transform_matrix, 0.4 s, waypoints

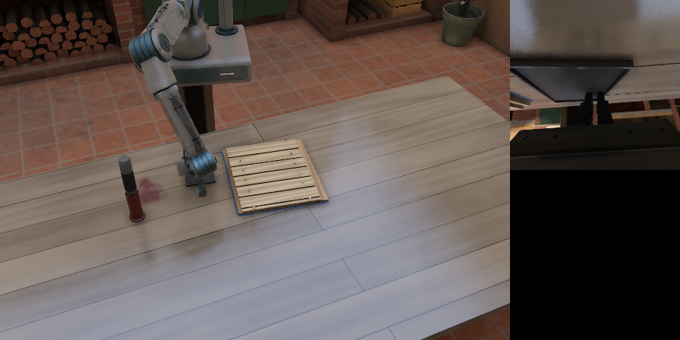R 454 -21 18, -74 -21 -64, 27 -96 0, 6. Base. Camera 1711 56 1097, -74 8 -66, 12 99 0
matrix: 0.616 0.273 -0.739 0.454 0.175 -0.962 -0.210 -0.021 -0.768 0.000 -0.640 0.018; gripper: 0.006
base: 0.000 0.000 0.000

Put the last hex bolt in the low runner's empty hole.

matrix: 0.622 0.273 -0.734 0.453 0.178 -0.962 -0.207 -0.021 -0.763 -0.002 -0.647 0.021; gripper: 0.004
